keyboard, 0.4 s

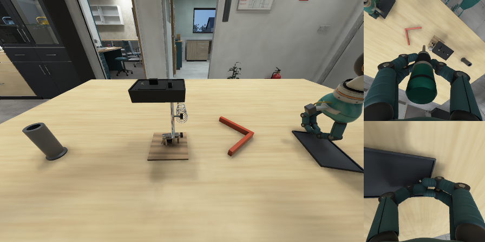R 443 269 314, 15 97 19, -4 -19 98, 0, tips 0 -6 128, 12 4 130, -12 3 130. L 77 -162 283, 1 100 -1, -86 0 -51, 22, tips 0 19 144, 12 -20 146, -12 -20 145. Base. Head 0 35. Camera 285, 0 58 82, 100 0 0

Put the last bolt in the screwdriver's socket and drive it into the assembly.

R> a1 r2 L> x15
